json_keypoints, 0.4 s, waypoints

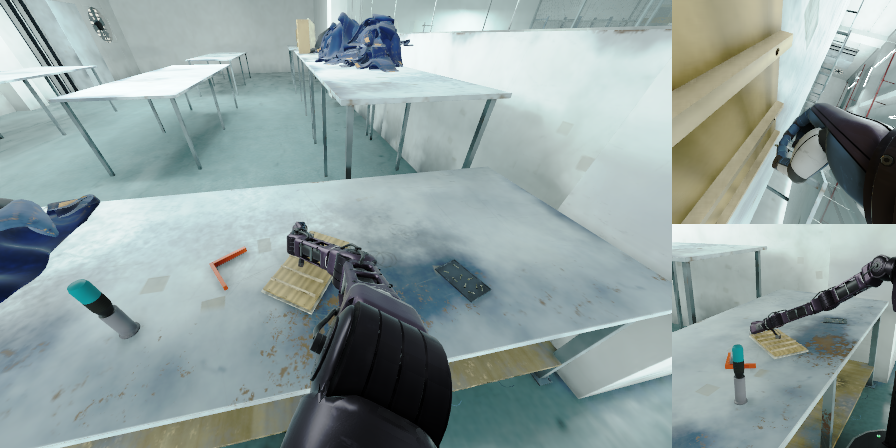R 405 -692 35, -29 -82 -49, 96 -28 -11, 0, tips 15 33 90, 16 43 92, 5 36 60, -8 34 54, -17 33 49. Base. Head -70 39. Camera 79 -84 639, 26 -73 -63, -94 -33 0
{"arm": {"points": [439.9, -593.8, 93.5, 395.3, -689.7, 36.0, 414.4, -695.2, 33.9], "thumb": [14.9, 32.6, 90.1], "index": [15.9, 43.2, 91.7], "middle": [4.9, 36.3, 60.0], "ring": [-8.2, 34.1, 53.8], "little": [-17.3, 33.2, 48.5]}, "base": [0.0, 0.0, 0.000], "head": [-1.230, 0.682]}

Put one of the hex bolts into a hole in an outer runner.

{"arm": {"points": [439.2, -593.3, 95.7, 394.6, -689.2, 38.2, 413.7, -694.8, 36.1], "thumb": [15.0, 33.3, 90.2], "index": [16.2, 42.0, 90.8], "middle": [5.2, 36.5, 59.9], "ring": [-8.2, 34.1, 53.4], "little": [-17.2, 33.2, 48.7]}, "head": [-1.228, 0.682]}
